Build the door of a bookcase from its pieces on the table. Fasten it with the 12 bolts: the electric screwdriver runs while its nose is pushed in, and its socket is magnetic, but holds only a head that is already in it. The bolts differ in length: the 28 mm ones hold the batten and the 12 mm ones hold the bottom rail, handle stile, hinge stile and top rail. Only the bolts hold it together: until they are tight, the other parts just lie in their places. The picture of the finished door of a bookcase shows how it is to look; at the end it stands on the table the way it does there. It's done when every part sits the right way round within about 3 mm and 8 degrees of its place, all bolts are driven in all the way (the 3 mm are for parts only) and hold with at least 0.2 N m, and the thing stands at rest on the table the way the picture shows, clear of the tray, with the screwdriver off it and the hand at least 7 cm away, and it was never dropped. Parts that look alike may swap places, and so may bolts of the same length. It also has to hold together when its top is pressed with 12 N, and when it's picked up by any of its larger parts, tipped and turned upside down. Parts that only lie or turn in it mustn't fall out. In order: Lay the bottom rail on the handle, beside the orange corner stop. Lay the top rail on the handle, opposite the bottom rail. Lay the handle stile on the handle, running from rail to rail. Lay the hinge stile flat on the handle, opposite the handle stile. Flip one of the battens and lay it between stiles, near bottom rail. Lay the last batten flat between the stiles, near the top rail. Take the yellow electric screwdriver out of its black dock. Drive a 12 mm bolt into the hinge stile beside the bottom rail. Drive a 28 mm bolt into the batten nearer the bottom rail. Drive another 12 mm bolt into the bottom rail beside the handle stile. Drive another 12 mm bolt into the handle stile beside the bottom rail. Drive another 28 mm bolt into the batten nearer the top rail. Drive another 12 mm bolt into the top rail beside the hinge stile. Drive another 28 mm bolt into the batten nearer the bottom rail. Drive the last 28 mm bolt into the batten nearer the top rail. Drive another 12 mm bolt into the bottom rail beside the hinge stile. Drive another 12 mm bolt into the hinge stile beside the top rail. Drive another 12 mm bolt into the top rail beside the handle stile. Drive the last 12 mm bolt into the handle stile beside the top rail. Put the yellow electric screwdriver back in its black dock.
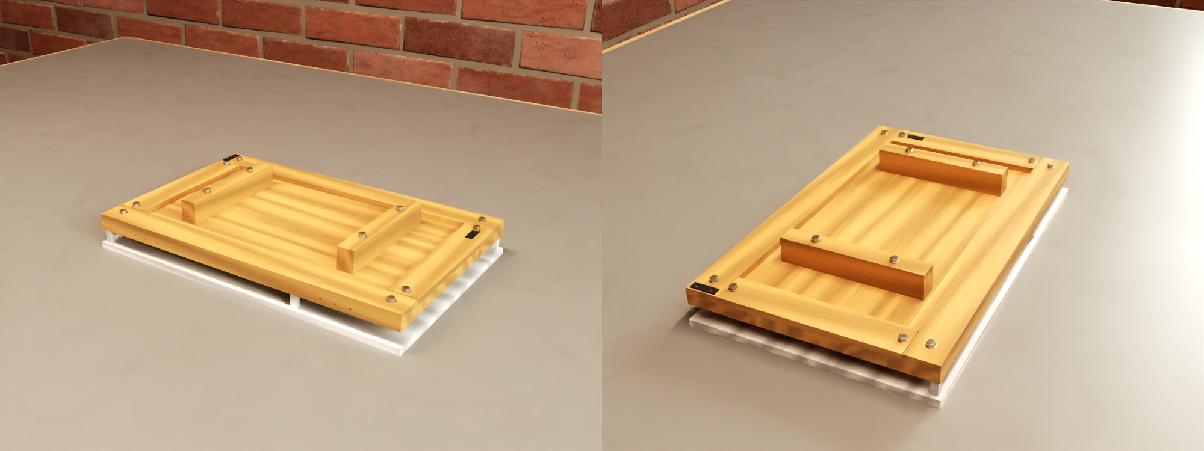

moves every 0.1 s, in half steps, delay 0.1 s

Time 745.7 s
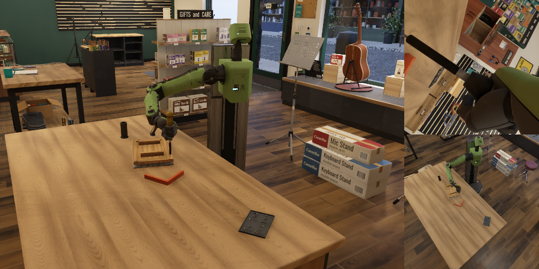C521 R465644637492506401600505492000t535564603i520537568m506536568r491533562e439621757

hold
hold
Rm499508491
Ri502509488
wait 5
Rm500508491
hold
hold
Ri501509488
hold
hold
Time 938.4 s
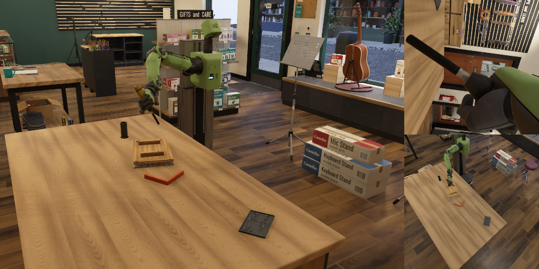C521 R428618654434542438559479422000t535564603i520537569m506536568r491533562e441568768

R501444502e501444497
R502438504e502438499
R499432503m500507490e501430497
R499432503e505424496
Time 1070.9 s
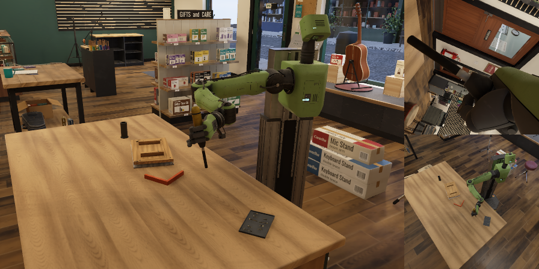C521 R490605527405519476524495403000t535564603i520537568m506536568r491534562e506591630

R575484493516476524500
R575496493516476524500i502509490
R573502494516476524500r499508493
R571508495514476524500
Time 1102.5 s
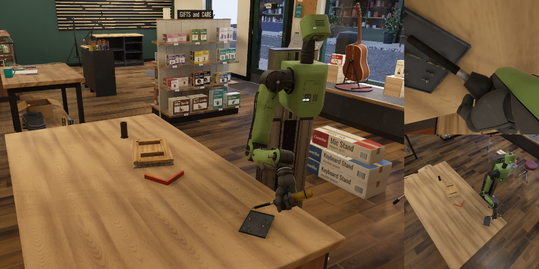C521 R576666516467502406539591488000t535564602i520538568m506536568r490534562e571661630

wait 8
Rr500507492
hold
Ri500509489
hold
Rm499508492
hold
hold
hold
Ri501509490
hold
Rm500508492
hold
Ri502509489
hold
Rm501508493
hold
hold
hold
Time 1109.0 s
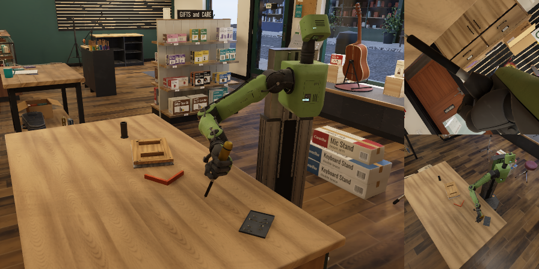C521 R505625506438488422572531438000t535564602i520538568m505536568r491534562e514619630

R410520513499498466500
R422530521502498467500i501509489
R438532523504498472500
R456528520502500480500
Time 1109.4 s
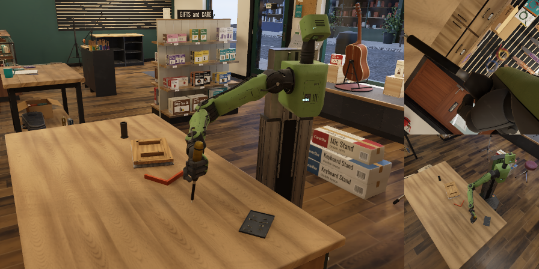C521 R487631508439502421579512439000t535564602i520538568m505536568r491534562e511612631

R474516515502500488500
R489504509502500495500
Rr499507492
Rm500508493
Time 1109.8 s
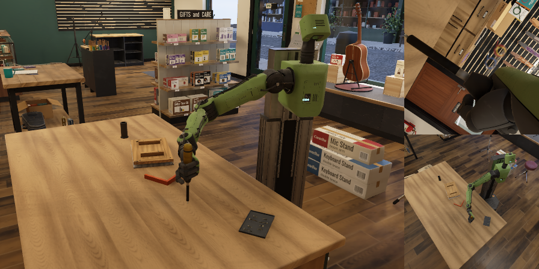C521 R482634511439507421580506440000t535564602i520538568m505536568r491534562e511611631

hold
hold
hold
R497496503 B500500494
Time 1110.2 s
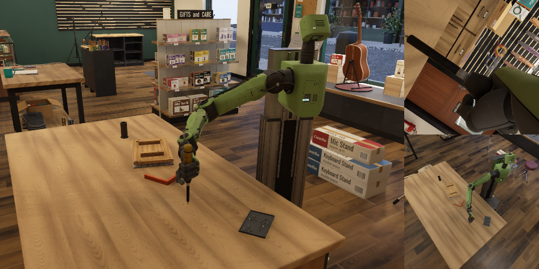C521 R482635511439507421579507440000t535564602i520538568m505536568r491534561e511612632

R481498508502502499500i500509490 B500500483
R455502516504504498500 B500500469
R432504530506506498500 B500500457
R425504537504508498500r499508493 B500500445
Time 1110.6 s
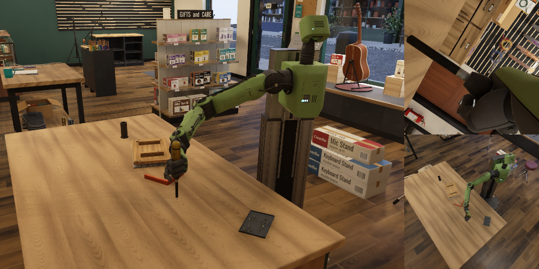C521 R467635522433509426574507434000t535564602i519538568m505536568r490534561e508611637

R429500542502508499500 B500500436
R442504543502506499500 B500500430
R454502541501506497500i501509490 B500500425
R465500536 B500500421
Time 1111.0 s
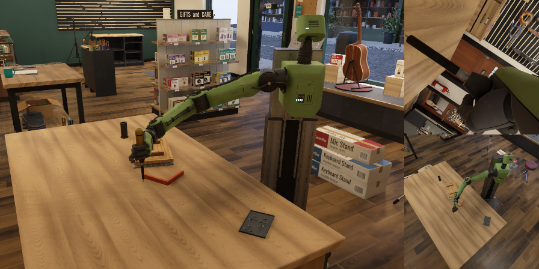C521 R428636565418510444557508418000t535564602i519538568m505536568r490534562e502608658

R476500531m501508492 B500500419
R487500521502502499500i502509490 B500500421
R498498505 B500500424
R509496490m500508493 B500500429
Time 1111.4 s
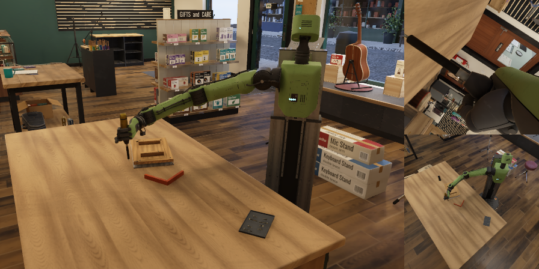C521 R404637620407511466535508407000t535564602i520538568m506536567r490534562e502608687

R515494474500498500500 B500500437
R522494459r500507492 B500500445
R527494446500496500500 B500500457
R532492435500496500500 B500500468
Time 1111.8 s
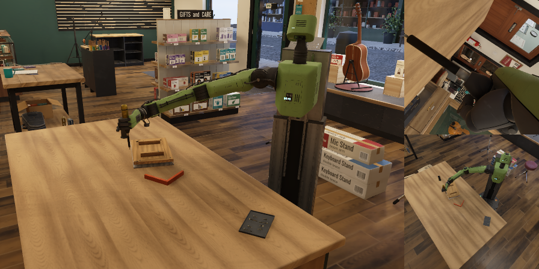C521 R400636653402510482519508402000t535564602i520538568m506536568r491534561e506608710

R536490429498494501500 B500500481
R540490423498492501500
R538490430498492501500
R532494446498494501500m499508493
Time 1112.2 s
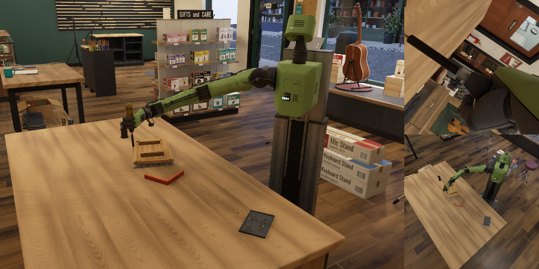C521 R406635649402509482519507402000t535564602i520538568m506536567r491534561e509610718

R521496467498496501500i501509490r499508493
R512496487
R506496498500498500500
R503498501
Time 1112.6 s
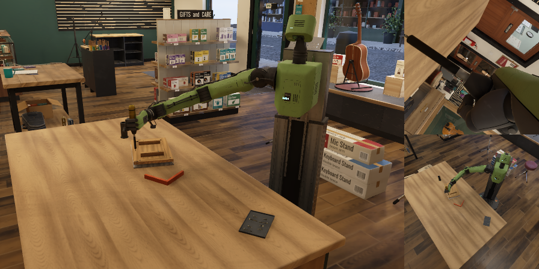C521 R410634643402507479521506402000t535564602i520538568m505536567r491534561e510612717

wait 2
Rm500508493
hold
Ri500509489
R502506499
R500524500498502501500
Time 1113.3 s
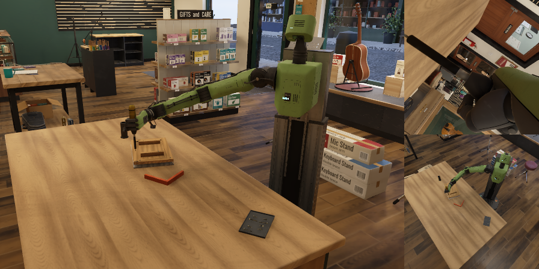C521 R410634643403507479522506403000t535564602i520538567m505536567r491534561e510612717

R501540497496504502500
R502542495497504503500
R506536493i501509490
R505518496
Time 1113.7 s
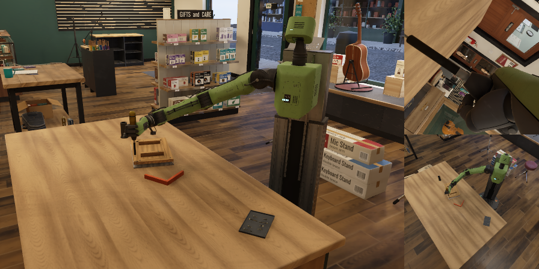C521 R409643642402505481520505402000t535564602i519538567m505536567r491534561e511620714

hold
R503498501499500498500
hold
hold
Ri502509490
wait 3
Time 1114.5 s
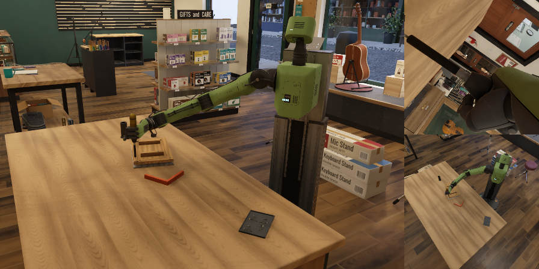C521 R410644642402505481519505402000t535564602i520538567m505536567r491534561e512622712

hold
hold
Ri501509490
hold
Rm501508493
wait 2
Rm500508493
hold
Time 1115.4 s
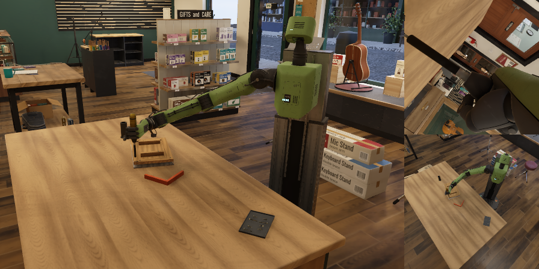C521 R410644642402505481519505402000t535564602i520538567m505536567r491534561e512622712

hold
hold
Rm499508493
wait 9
Ri500509490m500508493
hold
hold
Ri501509490
hold
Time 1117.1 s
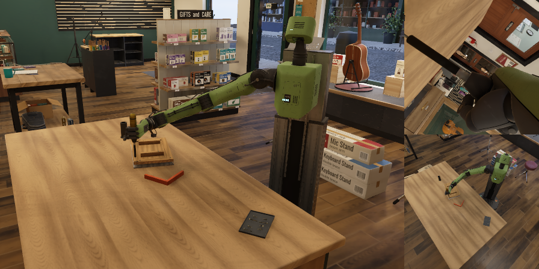C521 R410644642402505481519505402000t535564602i520538568m505536567r491534561e512622712

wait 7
Ri502509490
hold
hold
hold
hold
Ri501509490
hold
hold
hold
Rm501508493
hold
hold
hold
Rm500508493r499508493
hold
Rm499508493
hold
hold
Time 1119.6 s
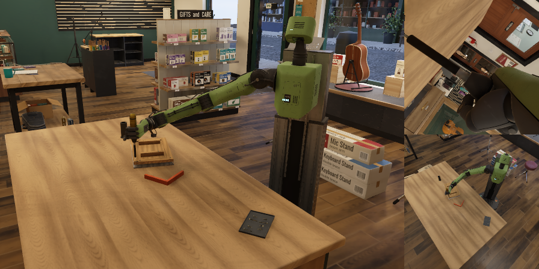C521 R410644642402505481519505402000t535564602i520538567m505536567r490534561e512622712

hold
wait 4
Ri500509490
hold
hold
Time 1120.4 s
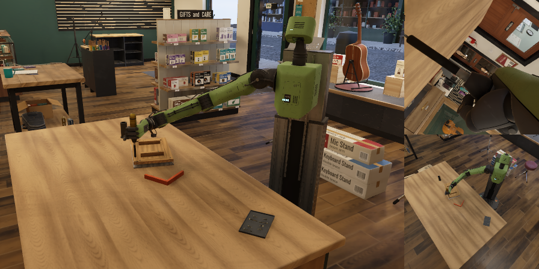C521 R410644642402505481519505402000t535564602i520538568m505536568r490534561e512622712

Ri501509490
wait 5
Rr500508493
hold
Ri502509490
hold
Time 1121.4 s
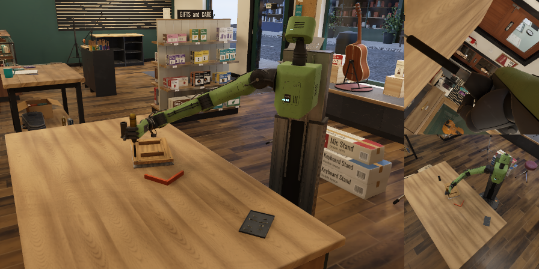C521 R410644642402505481519505402000t535564602i520538568m505536568r491534562e512622712

hold
hold
hold
Ri501509490
Rm501508493
Rr499507493
hold
hold
Rm500508493
hold
Rm499508493
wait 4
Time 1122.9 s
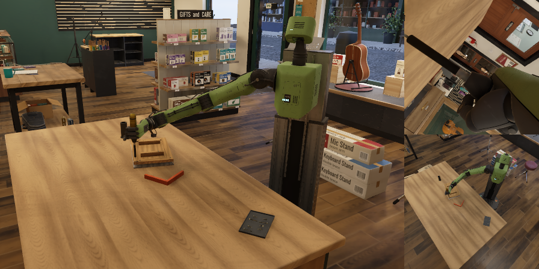C521 R410644642402505481519505402000t535564602i520538568m505536568r491534562e512622712

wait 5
Ri500509490
hold
hold
Ri501509490
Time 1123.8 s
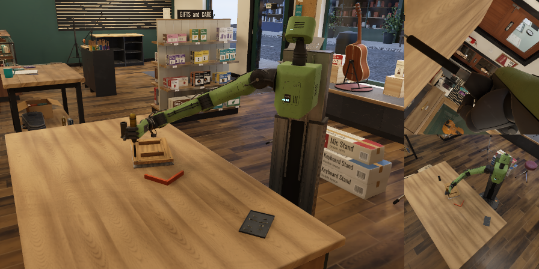C521 R410644642402505481519505402000t535564602i520538568m505536568r491534562e512622712

hold
hold
Rr499507492
hold
hold
hold
hold
hold
Ri502509490r500507493
Rm501508493
hold
hold
hold
Ri501509490
Rm499508493
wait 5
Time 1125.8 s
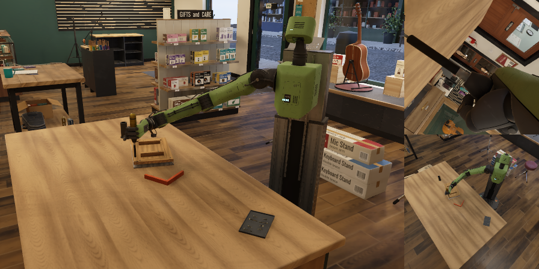C521 R410644642402505481519505402000t535564602i520538567m505536568r491534561e512622712

hold
hold
hold
hold
Ri500509490
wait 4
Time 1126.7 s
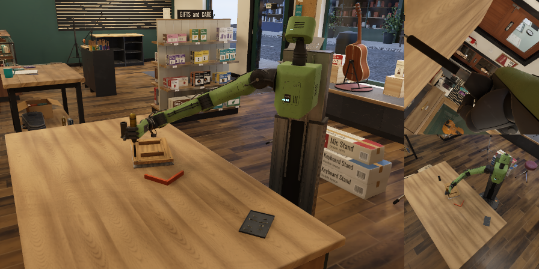C521 R410644642402505481519505402000t535564602i520538568m505536568r491534561e512622712

Ri501509490
Rr499508493
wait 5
Ri502509490
hold
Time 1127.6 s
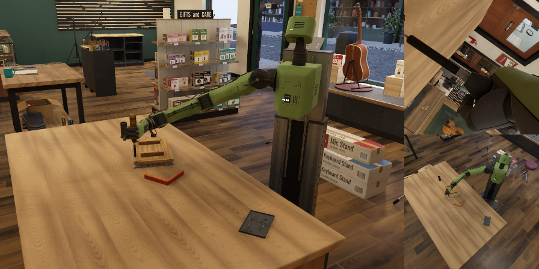C521 R410644642402505481519505402000t535564602i520538568m505536568r491534561e512622712

hold
hold
hold
Rm501508493
hold
hold
Ri501509490m500508493
hold
hold
hold
Rm499508493
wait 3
Ri500509490
hold
hold
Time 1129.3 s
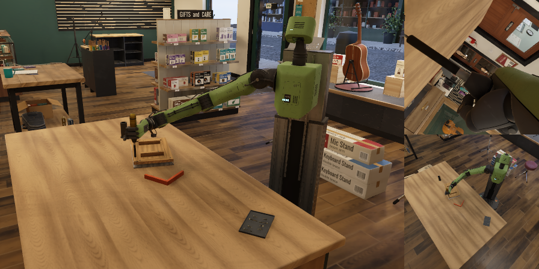C521 R410644642402505481519505402000t535564602i520538568m505536568r491534561e512622712

Rr499507493
hold
hold
Ri501509489
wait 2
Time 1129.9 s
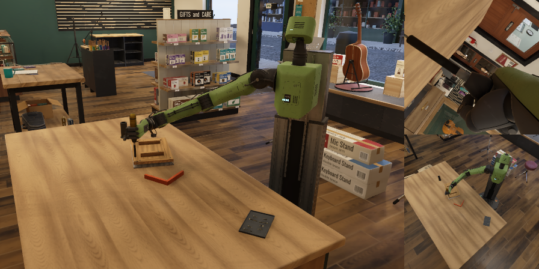C521 R410644642402505481519505402000t535564602i520538567m505536568r490534562e512622712

Ri502509490
Rm501508493
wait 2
Rm500508493r500507492
hold
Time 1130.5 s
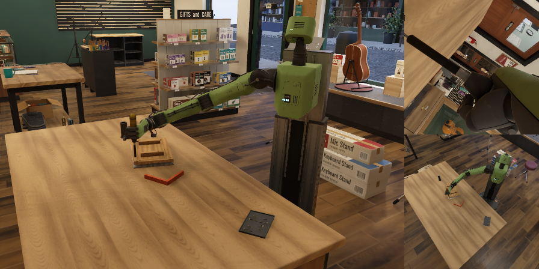C521 R410644642402505481519505402000t535564602i520538567m506536568r490534562e512622712

hold
hold
Ri501509490
Rm499508493r499508493
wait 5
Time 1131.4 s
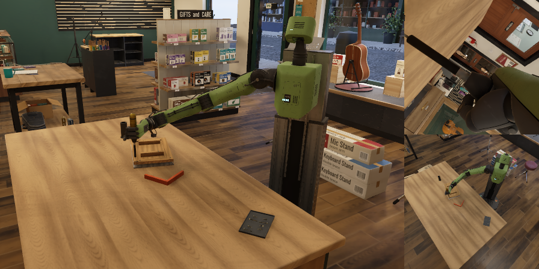C521 R410644642402505481519505402000t535564602i520538567m505536568r491534561e512622712

hold
hold
Ri500509490m500508493
hold
hold
hold
Ri501509490
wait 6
Ri502509490
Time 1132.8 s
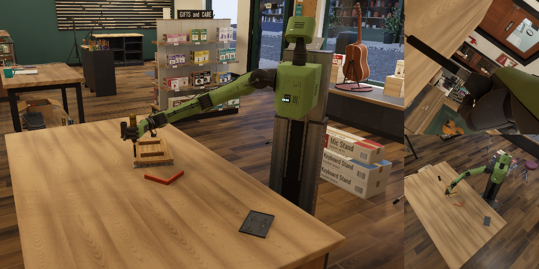C521 R410644642402505481519505402000t535564602i520538567m505536568r491534561e512622712

hold
hold
Rr500508493
hold
Ri501509490
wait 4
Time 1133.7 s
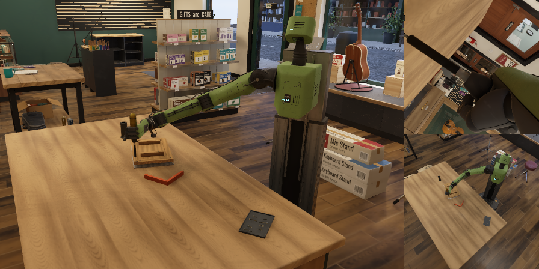C521 R410644642402505481519505402000t535564602i520538567m505536568r491534561e512622712

Rr499508493
hold
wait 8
Rm501508493
Ri500509490
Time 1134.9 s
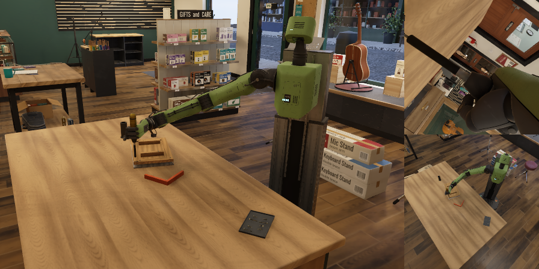C521 R410644642402505481519505402000t535564602i520538567m505536568r491534561e512622712

hold
hold
Ri501509490m500508493
hold
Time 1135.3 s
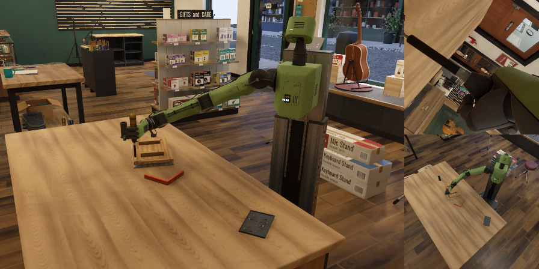C521 R410644642402505481519505402000t535564602i520538567m506536568r491534561e512622712

Rm499508493
hold
hold
Rr499507493
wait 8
Ri502509490
hold
hold
Rm500508492
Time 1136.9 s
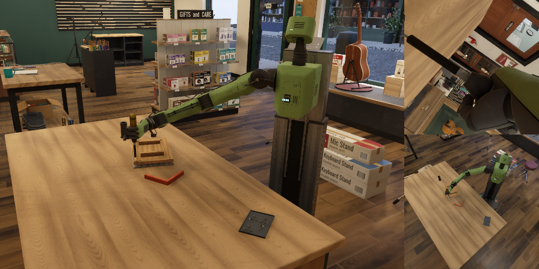C521 R410644642402505481519505402000t535564602i520538567m505536568r490534561e512622712

Ri501509490
R503502503500496500500
R506508504500494500500
hold
hold
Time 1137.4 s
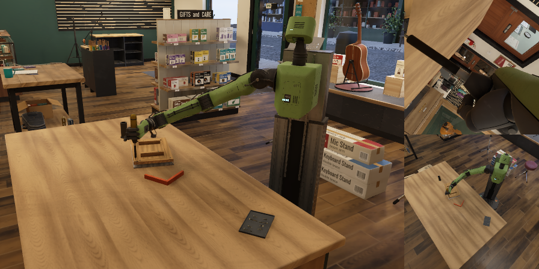C521 R410645642402504479522504402000t535564602i520538567m505536567r490534561e512623713

hold
hold
Rm500508493
hold
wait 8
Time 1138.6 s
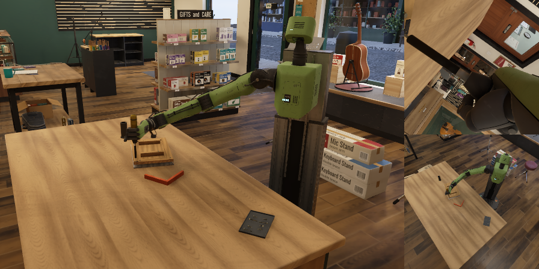C521 R410646642402504479522504402000t535564602i520538567m505536567r490534561e512623713

hold
Ri500509490
hold
hold
Ri501509490r500508493
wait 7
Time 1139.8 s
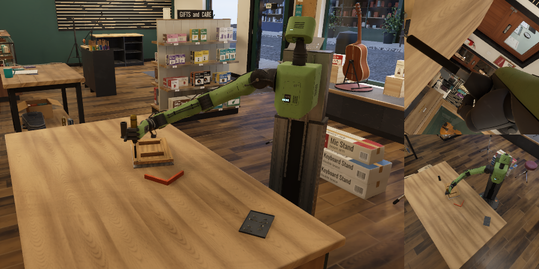C521 R410646642402504479522504402000t535564602i520538567m505536568r491534561e512623713

hold
hold
Rr499507493
Ri502509490
hold
hold
hold
Ri501509490
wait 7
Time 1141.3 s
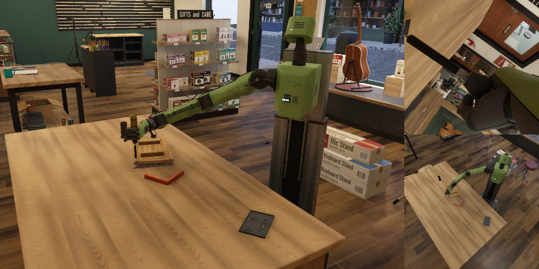C521 R410646642402504479522504402000t535564602i520538567m506536567r491534561e512623713

hold
hold
hold
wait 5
Ri500509490
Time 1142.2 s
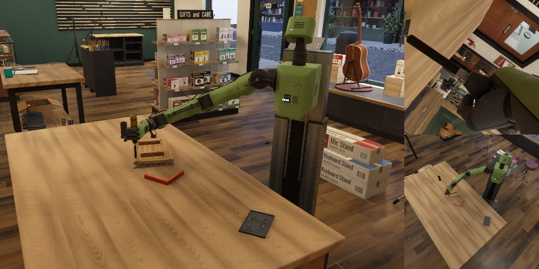C521 R410646642402504479522504402000t535564602i520538567m505536567r491534561e512623713

hold
hold
Ri501509490
hold
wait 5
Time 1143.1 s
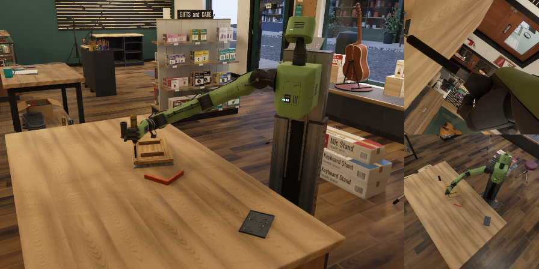C521 R410646642402504479522504402000t535564602i520538567m505536567r490534561e512623713

Rr500507492
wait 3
Ri502509490
hold
hold
Rr499508493
Ri501509490
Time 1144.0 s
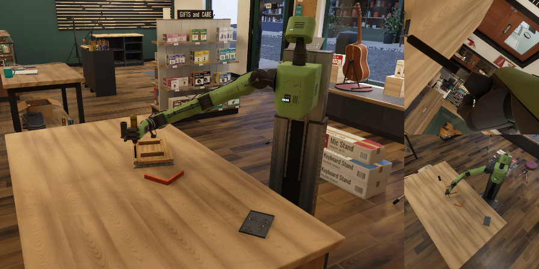C521 R410646642402504479522504402000t535564602i520538567m506536567r491534561e512623712

R502498499
R502500499
Re500502500
R503500501e501498497
hold
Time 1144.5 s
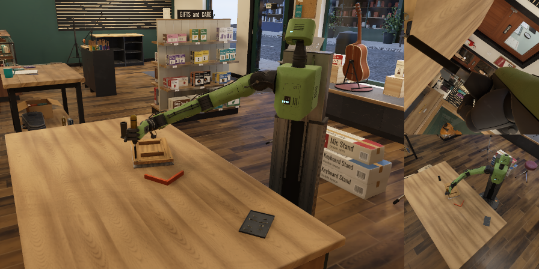C521 R410646642402504478522505402000t535564602i520538567m506536567r491534561e512624713

R504500500
R503502501
hold
hold
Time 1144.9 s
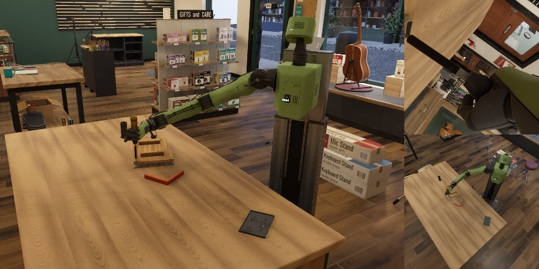C521 R410646642402504479522504402000t535564602i520538567m506536567r491534561e512623712

hold
Ri500509490
R502500499
hold
R501500502i501509490
R501500502r499508493
hold
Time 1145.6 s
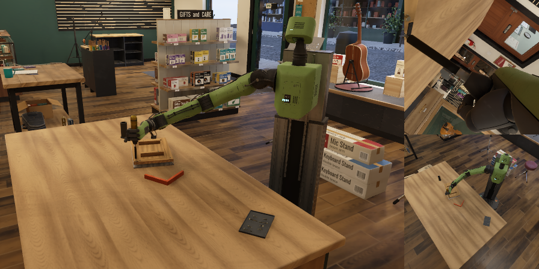C521 R410647642402504479522504402000t535564602i520538567m505536567r491534561e512623712

hold
hold
hold
hold
hold
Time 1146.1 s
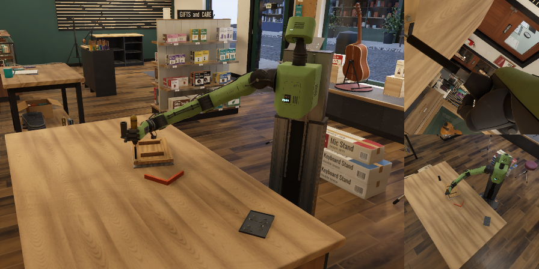C521 R410647642402504479521504402000t535564602i520538567m505536567r490534561e512624712

hold
R502500499
R502504499500500500500e501504497
R500504500500502500500
